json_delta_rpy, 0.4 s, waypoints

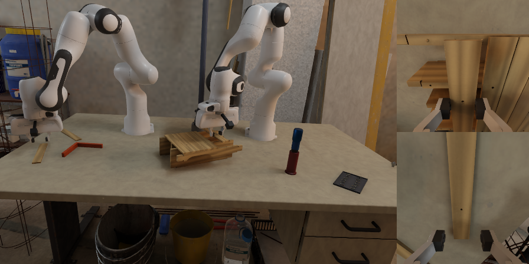R 359 -745 51, 0 0 -100, 38 -93 0, 46. L 397 66 132, 0 -1 -100, 45 -89 1, 31. Camera 1473 -35 515, -94 2 -33, 0 100 5

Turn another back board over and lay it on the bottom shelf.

{"right": {"position": {"x": 6.3, "y": 3.0, "z": -6.0}, "rotation": {"roll": -0.1, "pitch": 0.0, "yaw": -0.1}}, "left": {"position": {"x": 2.4, "y": -5.7, "z": -4.0}, "rotation": {"roll": -0.1, "pitch": 0.1, "yaw": 0.1}, "grip": 0.00}}
